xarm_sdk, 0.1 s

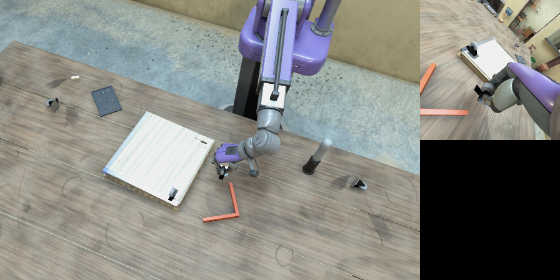R 603 -9 108, 3 0 -100, 11 -99 0, 10, tips 15 35 121, 24 60 122, 6 60 123, -8 28 65, -17 31 57. Base. Camera 1111 70 1107, -52 -14 -85, -34 94 5
arm.set_servo_cartesian([602.8, -9.5, 108.1, 180.0, -1.9, 6.5])
arm.set_gripper_position(96)
arm.move_thumb(15.1, 34.7, 121.2)
arm.move_index(23.6, 60.2, 122.4)
arm.move_middle(5.9, 60.0, 122.5)
arm.move_ring(-8.1, 28.4, 64.6)
arm.move_little(-16.9, 31.1, 56.6)
base.move(0.0, 0.0, 0.0)

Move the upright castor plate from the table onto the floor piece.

arm.set_servo_cartesian([606.8, -60.4, 113.4, 179.7, -2.6, 0.5])
arm.set_gripper_position(0)
arm.move_thumb(15.8, 49.7, 115.3)
arm.move_index(22.4, 53.0, 120.2)
arm.move_middle(5.5, 50.9, 118.6)
arm.move_ring(-8.2, 28.5, 63.1)
arm.move_little(-16.6, 31.1, 57.3)
